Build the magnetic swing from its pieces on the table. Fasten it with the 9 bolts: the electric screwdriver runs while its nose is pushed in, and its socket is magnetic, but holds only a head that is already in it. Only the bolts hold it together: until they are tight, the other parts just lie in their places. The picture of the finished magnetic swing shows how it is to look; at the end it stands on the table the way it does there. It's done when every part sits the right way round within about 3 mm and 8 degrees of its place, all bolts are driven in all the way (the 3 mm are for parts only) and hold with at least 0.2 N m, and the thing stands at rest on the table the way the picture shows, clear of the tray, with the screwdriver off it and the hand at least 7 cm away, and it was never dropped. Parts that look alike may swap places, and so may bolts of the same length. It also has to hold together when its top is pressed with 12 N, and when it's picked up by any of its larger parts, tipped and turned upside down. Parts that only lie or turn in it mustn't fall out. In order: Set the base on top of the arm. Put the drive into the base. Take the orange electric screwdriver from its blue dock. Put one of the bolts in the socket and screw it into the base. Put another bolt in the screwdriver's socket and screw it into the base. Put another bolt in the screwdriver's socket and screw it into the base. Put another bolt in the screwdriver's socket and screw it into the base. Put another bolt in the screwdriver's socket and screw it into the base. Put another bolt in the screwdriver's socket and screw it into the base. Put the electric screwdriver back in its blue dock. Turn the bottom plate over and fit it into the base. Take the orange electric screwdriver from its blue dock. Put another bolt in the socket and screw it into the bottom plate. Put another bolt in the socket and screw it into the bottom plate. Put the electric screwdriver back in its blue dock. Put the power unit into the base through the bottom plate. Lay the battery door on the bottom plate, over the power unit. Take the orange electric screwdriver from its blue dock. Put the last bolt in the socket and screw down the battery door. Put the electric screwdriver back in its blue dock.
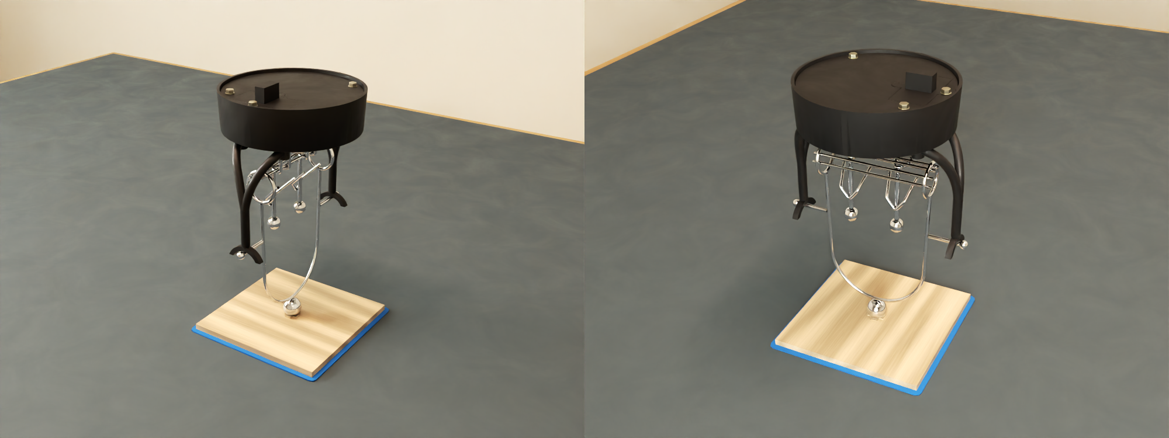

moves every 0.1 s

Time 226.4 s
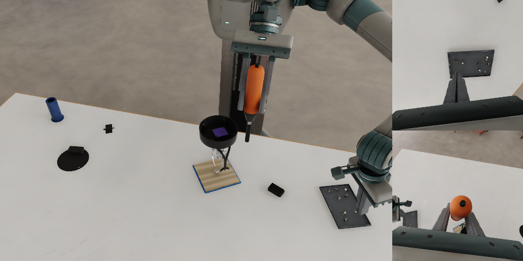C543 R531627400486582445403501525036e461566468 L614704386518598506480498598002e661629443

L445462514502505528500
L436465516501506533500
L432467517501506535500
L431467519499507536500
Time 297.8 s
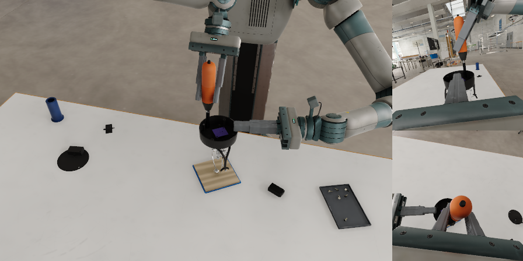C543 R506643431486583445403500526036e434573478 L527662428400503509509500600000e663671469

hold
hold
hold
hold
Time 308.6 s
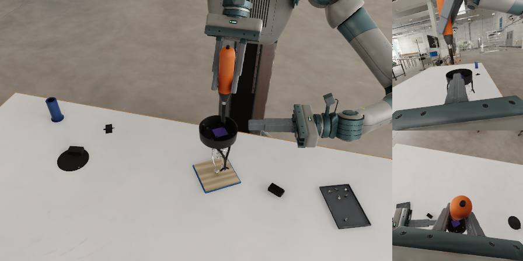C543 R518626416486583446403500526036e447563475 L539660426401508509509497600000e672664471

R532502461 L550522476512498471507
R525501469 L551531472514496465500
R517499478 L552535470515494463500
R512498486 L554535470514492462504
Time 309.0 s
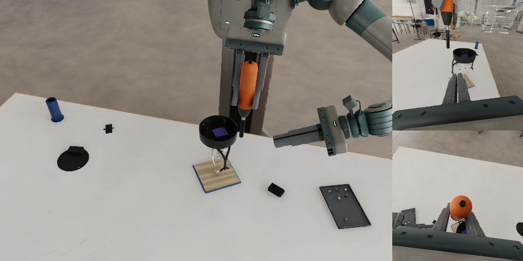C543 R528627403486583446403500526036e459566469 L557670416410543510501479598004e681644466

R507498492 L555534470513490461500
R504498496 L556534470511488461503
R502498498 L556533470510487461500
L556533470509486461500
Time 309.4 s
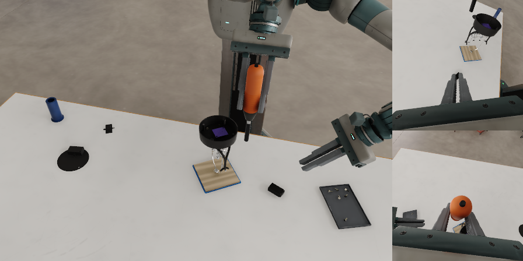C543 R530627400486583446403500525036e461566468 L577683405438578509476470592008e679633459

L556531469507485461500e476483473
L556530470505484461503
L555532471502484463500
L552535473501485465500
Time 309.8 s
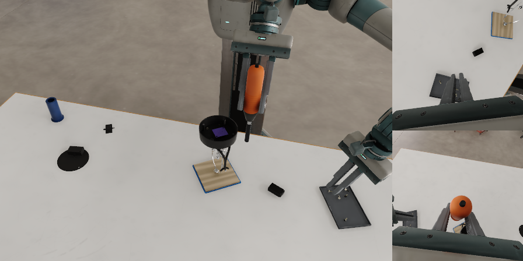C543 R530627400486583445403500526036e461566468 L597694393477597507447482583011e671628450

L541535479500488472500
L528533486499492481500
L515527493499496489500
L506519498
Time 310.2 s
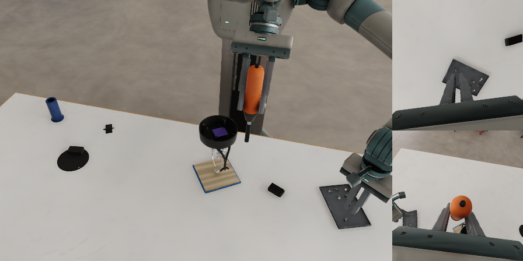C543 R531627400486583446403500526036e461566468 L609706387503600506434497575011e664630446

L501512500499500497500
L499507501499500499500
L498504501
hold
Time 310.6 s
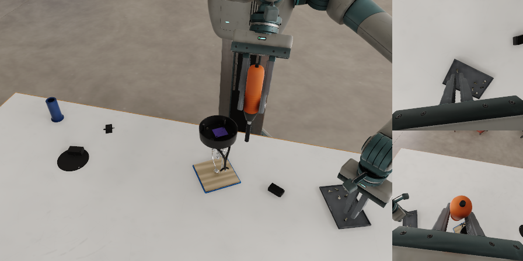C543 R531627400486583445403500525036e461566468 L609710386505600506434499575011e663632445

hold
hold
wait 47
L499500501
L499505501
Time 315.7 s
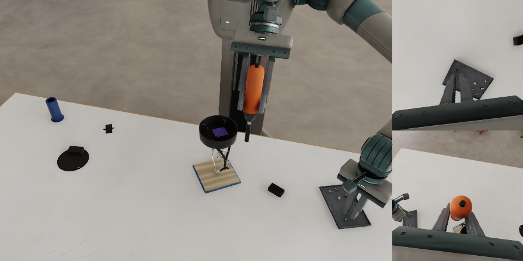C543 R531627400486583445403500526036e461566468 L609710386505600505434499575011e663632445

L498509502
L499510502
L499509502
L499507501
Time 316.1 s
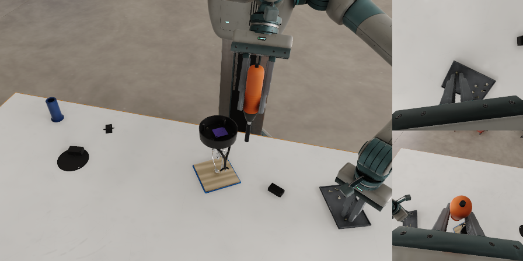C543 R531627400486583445403500526036e461566468 L609714386505600505434499575011e662634445

L499504501
L499501501
L499500501
hold
L500499501499500500489
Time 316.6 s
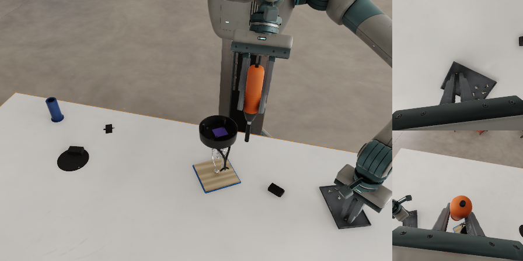C543 R531627400486583445403500526036e461566468 L608715386505600505434499575011e662634445

hold
hold
hold
hold
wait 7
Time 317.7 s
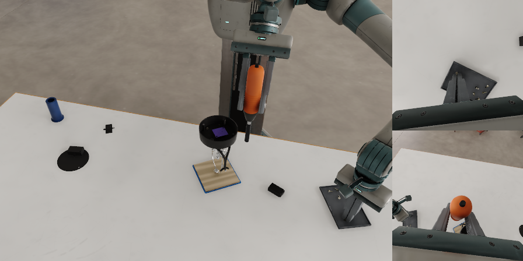C543 R531627400486583445403500526036e461566468 L609715386505600505434500575002e662634446

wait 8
L499493501
L498485501
L492471502500502504500
L484460504501505509500
